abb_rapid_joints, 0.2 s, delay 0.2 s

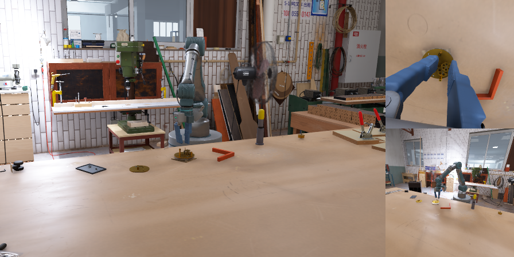R joints 31 19 111 0 50 -40, 444 -253 80, 0 0 -100, -16 99 0, 26. Torso joints 5. Base. Camera 2068 -943 534, -89 40 -22, 41 91 1
MoveAbsJ [31.4,19.4,110.8,0.5,49.7,-40.5], vmax, fine, tool0;
g_MoveTo 25.7;
Set_torso [5.2];
Set_base [0.0,0.0,0.0];

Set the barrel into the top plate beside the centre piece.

MoveAbsJ [31.6,20.7,112.0,0.1,47.6,-49.3], vmax, fine, tool0;
Set_base [0.0,0.2,0.0];
